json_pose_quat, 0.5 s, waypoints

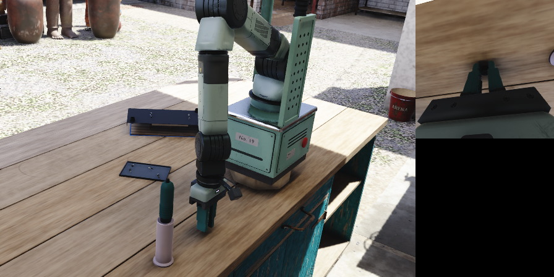R -50 381 787, 0 0 -100, 0 100 0, 18. Camera -594 1245 1478, 50 -77 -40, -82 -57 8
{"arm": {"position": [-0.050, 0.381, 0.787], "rotation": [0.001, 0.000, -1.000, 0.000], "gripper": 0.018}}

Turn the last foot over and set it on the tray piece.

{"arm": {"position": [-0.045, 0.382, 0.789], "rotation": [0.191, 0.001, -0.982, 0.000], "gripper": 0.000}}
